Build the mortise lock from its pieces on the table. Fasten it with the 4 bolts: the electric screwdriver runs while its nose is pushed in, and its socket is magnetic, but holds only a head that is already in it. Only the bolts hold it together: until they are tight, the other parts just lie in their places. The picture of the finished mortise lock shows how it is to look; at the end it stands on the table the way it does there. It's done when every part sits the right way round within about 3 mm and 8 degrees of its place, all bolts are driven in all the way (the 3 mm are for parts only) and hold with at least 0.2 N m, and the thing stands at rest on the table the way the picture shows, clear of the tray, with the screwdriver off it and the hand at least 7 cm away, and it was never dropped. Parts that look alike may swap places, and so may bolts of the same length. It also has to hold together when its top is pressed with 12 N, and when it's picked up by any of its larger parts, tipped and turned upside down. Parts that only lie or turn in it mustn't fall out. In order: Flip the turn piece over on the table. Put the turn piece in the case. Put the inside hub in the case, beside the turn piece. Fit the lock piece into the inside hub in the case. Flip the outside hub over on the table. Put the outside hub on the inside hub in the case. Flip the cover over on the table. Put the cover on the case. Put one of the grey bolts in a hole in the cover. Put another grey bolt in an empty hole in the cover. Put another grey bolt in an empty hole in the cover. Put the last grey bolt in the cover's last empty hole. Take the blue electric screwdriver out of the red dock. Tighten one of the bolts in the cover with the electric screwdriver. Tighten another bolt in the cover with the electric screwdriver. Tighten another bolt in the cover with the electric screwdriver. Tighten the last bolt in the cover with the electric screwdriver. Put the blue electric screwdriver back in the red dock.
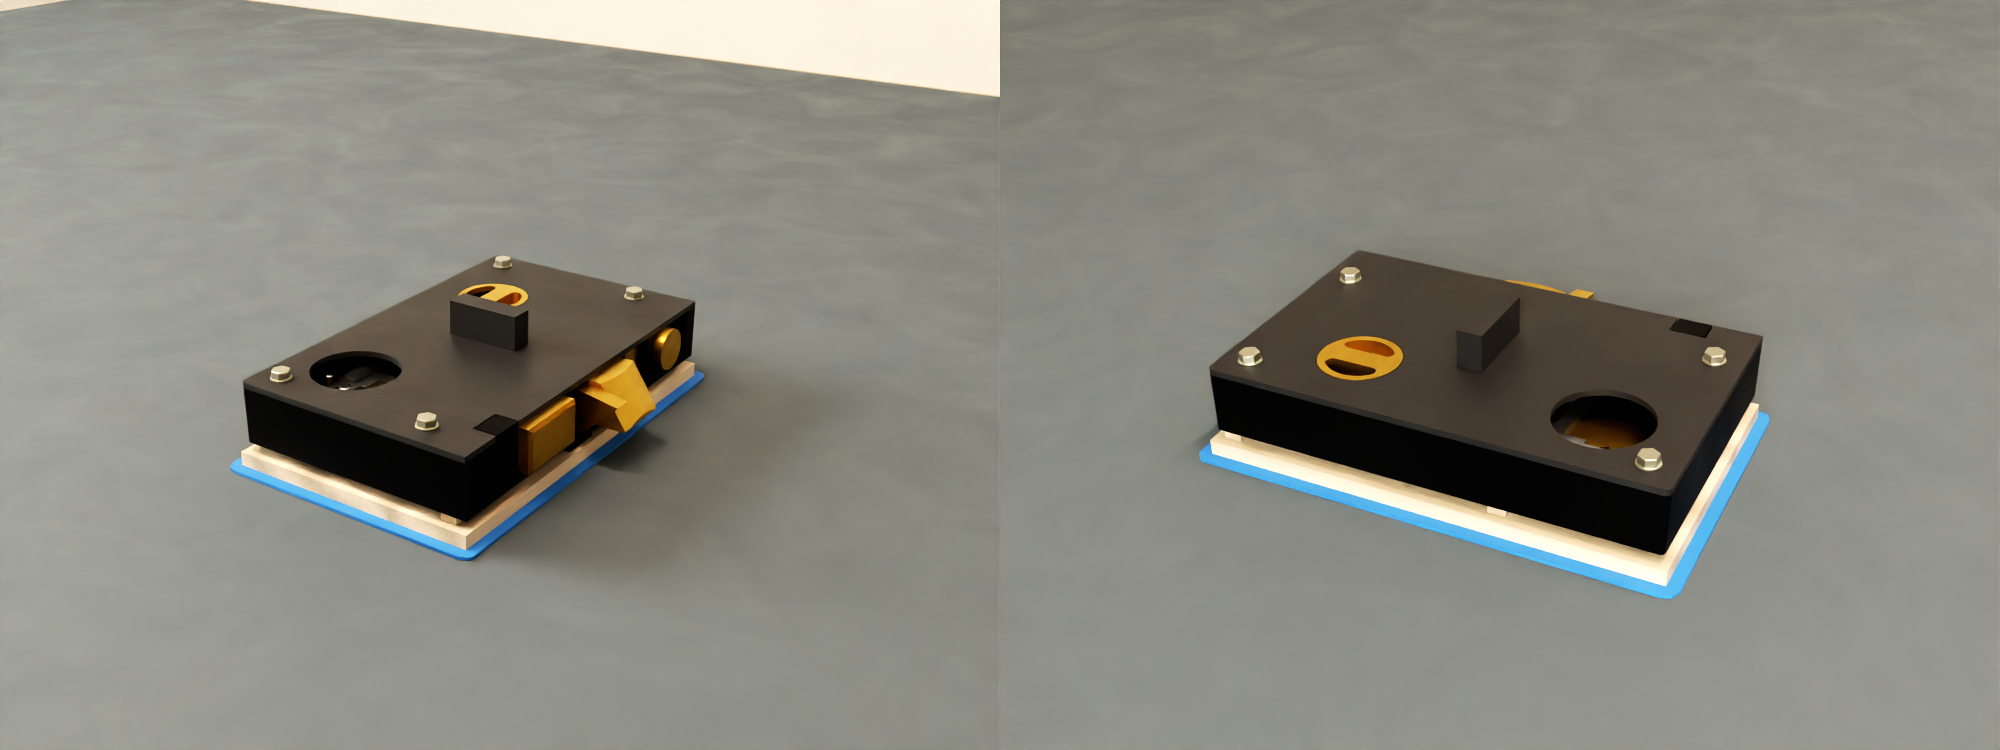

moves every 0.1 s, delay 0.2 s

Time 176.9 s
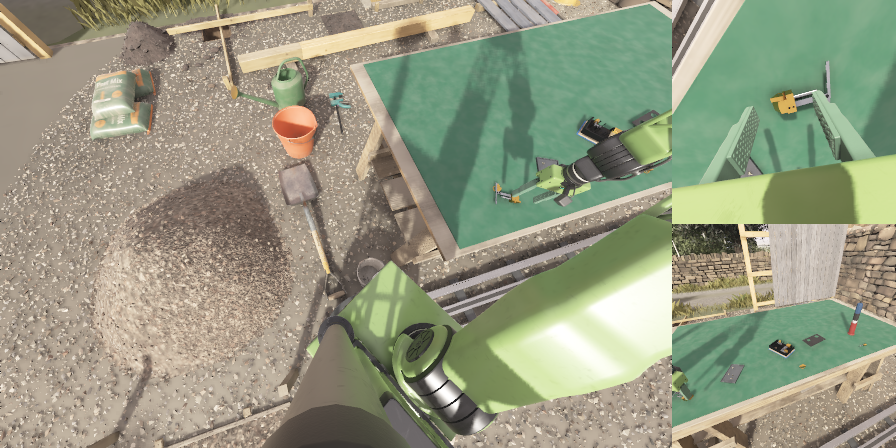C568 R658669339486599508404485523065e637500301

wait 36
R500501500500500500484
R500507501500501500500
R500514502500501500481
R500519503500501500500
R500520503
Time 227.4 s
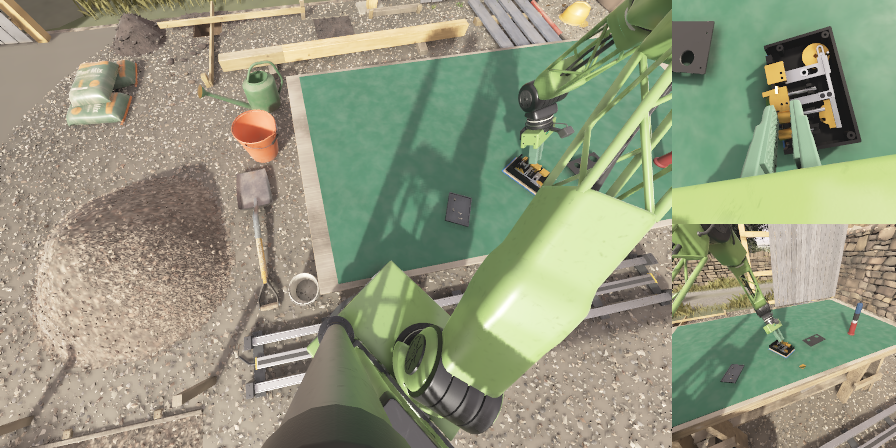C568 R680674372541579454426499433016e624529342

R500501500
R500502500
R500502500
R500502500
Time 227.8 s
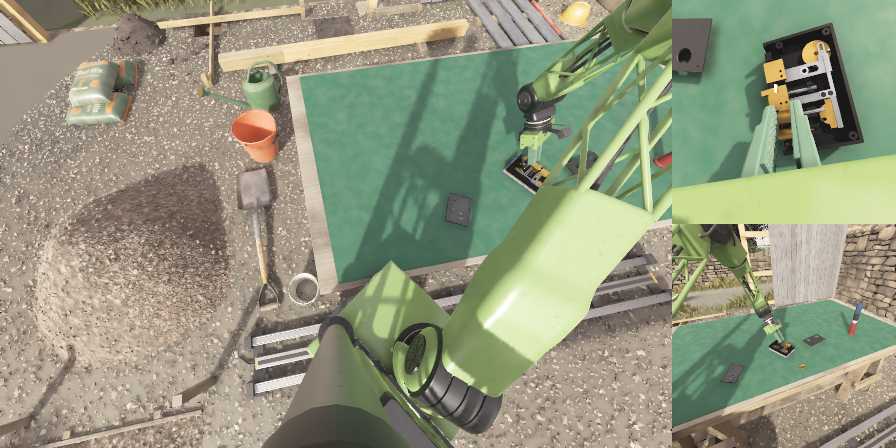C568 R680675372541579454426499433016e625529342

R500502500
R500502500
R500502500
R500502500
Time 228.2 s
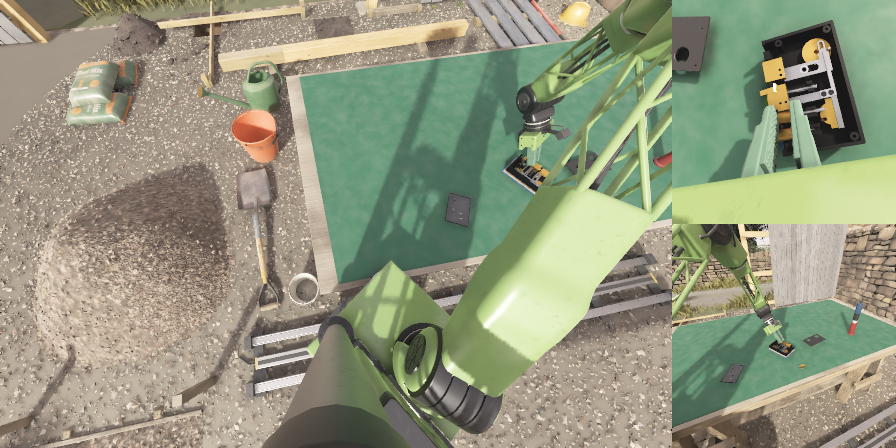C568 R680676372541579454426499433016e625530342

R500503500
hold
R500504500
hold
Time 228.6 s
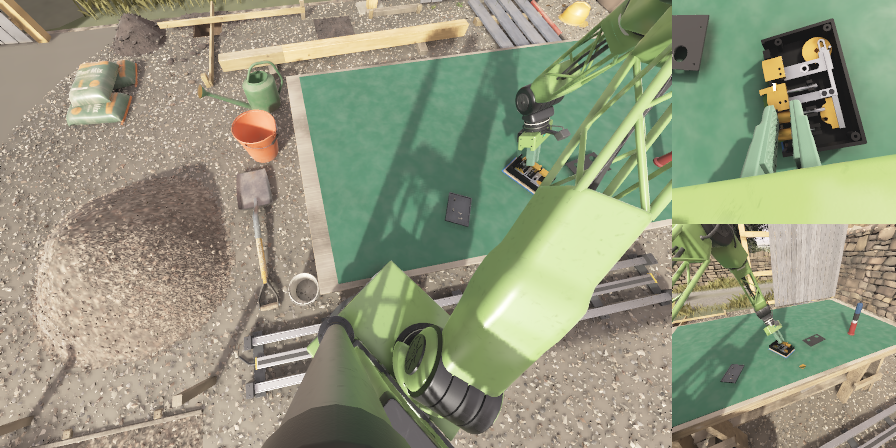C568 R680676372540579454426499433016e625530343

hold
R500503500
hold
R500502500
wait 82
R500502500500500500515
R500501500500500500505
R500501499
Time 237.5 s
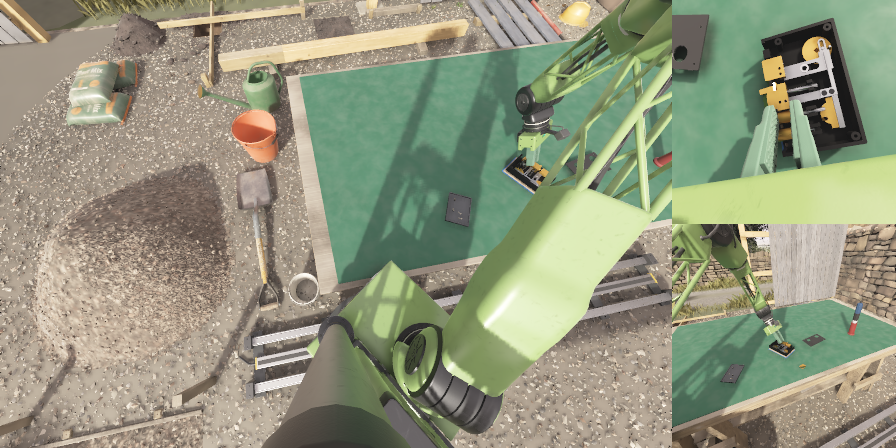C568 R680676372541579454426499433016e625530343

hold
R500497499
R501489498500501500500
R505481493499504499518
